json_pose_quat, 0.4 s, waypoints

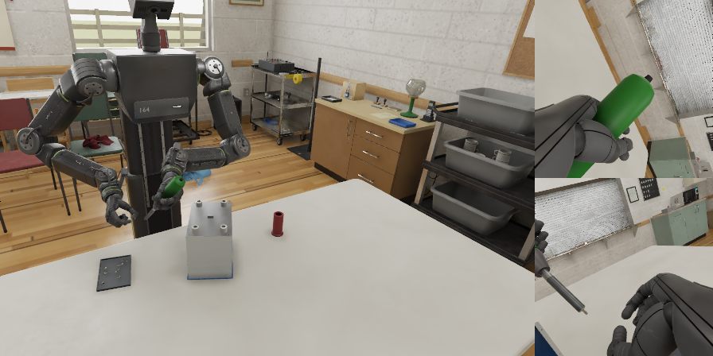R 370 -194 173, 68 56 -47, 66 -74 7, 4, tips 15 28 90, 15 52 92, 6 36 62, -8 34 56, -18 33 50. L 513 -153 326, 49 -86 13, -80 -38 47, 0, tips 13 -45 102, 17 -65 105, 3 -39 104, -10 -50 102, -23 -52 91. Base. Camera 1340 -369 791, -74 51 -44, 54 84 5
{"right": {"position": [0.370, -0.194, 0.173], "rotation": [0.156, -0.795, -0.321, -0.490], "gripper": 0.004, "thumb": [0.015, 0.028, 0.090], "index": [0.015, 0.052, 0.092], "middle": [0.006, 0.036, 0.062], "ring": [-0.008, 0.034, 0.056], "little": [-0.018, 0.033, 0.050]}, "left": {"position": [0.513, -0.153, 0.326], "rotation": [0.528, 0.634, -0.182, 0.535], "gripper": 0.000, "thumb": [0.013, -0.045, 0.102], "index": [0.017, -0.065, 0.105], "middle": [0.003, -0.039, 0.104], "ring": [-0.010, -0.050, 0.102], "little": [-0.023, -0.052, 0.091]}, "base": [0.000, 0.000, 0.000]}

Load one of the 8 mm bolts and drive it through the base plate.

{"right": {"position": [0.363, -0.207, 0.177], "rotation": [0.118, -0.751, -0.532, -0.372], "gripper": 0.003, "middle": [0.005, 0.036, 0.062], "ring": [-0.008, 0.034, 0.055], "little": [-0.017, 0.033, 0.050]}, "left": {"position": [0.430, -0.082, 0.369], "rotation": [0.490, 0.547, -0.353, 0.579], "thumb": [0.013, -0.070, 0.088], "index": [0.017, -0.057, 0.105], "middle": [0.005, -0.025, 0.097]}}
